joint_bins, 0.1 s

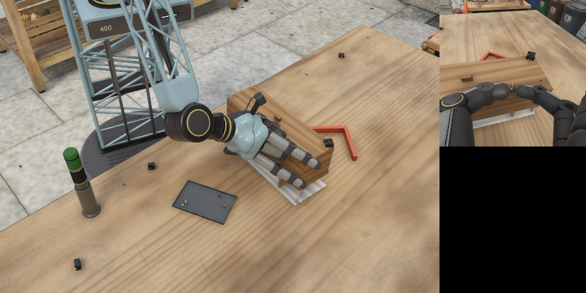R joints 7 51 10 97 69 59 -52, 769 249 937, 3 88 -48, 100 -3 1, 8, tips 0 -17 158, 30 125 157, 0 14 160, -30 125 157. Torso joints 506. Base. Camera 1377 -184 1638, -65 28 -71, 39 92 0

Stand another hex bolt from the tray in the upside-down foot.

128 129 128 128 128 127 128 13 128 128 128 128 128 128 128 128 128 128 128 128 128 128 128 128
